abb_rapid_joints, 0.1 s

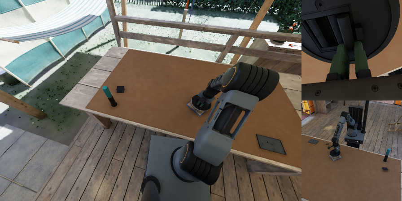R joints 20 36 106 3 42 -158, 468 -143 84, -7 6 -100, -70 -72 0, 13. Torso joints 480. Base. Head 8 56. Camera 10 176 736, 55 8 -83, 14 -99 0
MoveAbsJ [20.2,36.0,106.4,2.9,42.1,-158.4], vmax, fine, tool0;
g_MoveTo 13.0;
Set_torso [480.0];
Set_base [0.0,0.0,0.0];
Set_head [7.9,56.0];

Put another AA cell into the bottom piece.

MoveAbsJ [20.2,36.2,106.8,2.7,40.9,-158.2], vmax, fine, tool0;
g_MoveTo 0.0;
